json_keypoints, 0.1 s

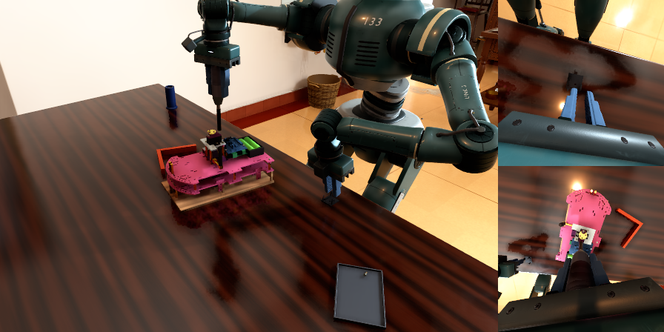R 486 -124 281, 0 0 -100, 34 -94 0, 31. L 327 161 54, -26 -1 -97, -3 100 0, 16. Base. Camera 1024 696 634, -53 -68 -51, -79 62 0
{"right": {"points": [485.9, -124.2, 400.9, 477.7, -99.7, 281.0, 495.3, -147.9, 280.9]}, "left": {"points": [357.2, 161.6, 170.3, 326.0, 178.8, 54.4, 327.2, 142.6, 54.3]}, "base": [0.0, 0.0, 0.000]}

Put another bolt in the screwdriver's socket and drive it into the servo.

{"right": {"points": [485.8, -124.3, 400.9, 482.9, -114.3, 280.9, 489.9, -133.3, 280.9]}}
